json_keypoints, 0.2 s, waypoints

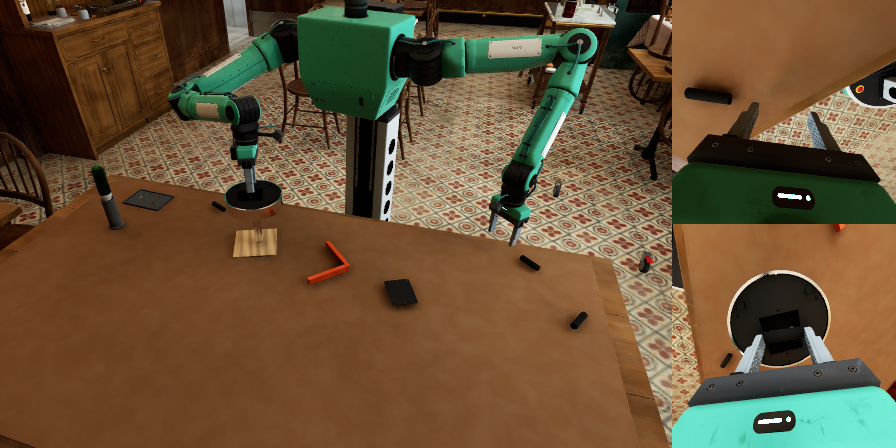R 553 -68 216, 12 8 -99, 82 55 14, 59. L 191 596 37, 0 0 -100, -51 -86 0, 72. Base. Camera 1391 671 864, -71 -39 -59, -48 88 0
{"right": {"points": [539.0, -78.4, 335.2, 520.6, -90.2, 210.8, 585.7, -46.6, 222.2]}, "left": {"points": [191.3, 596.2, 157.4, 167.8, 556.2, 37.5, 215.0, 635.4, 37.3]}, "base": [0.0, 0.0, 0.000]}

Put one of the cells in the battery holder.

{"right": {"points": [538.8, -78.1, 328.7, 524.9, -87.0, 204.9, 581.6, -48.7, 215.1]}, "base": [-0.1, 0.1, 0.000]}
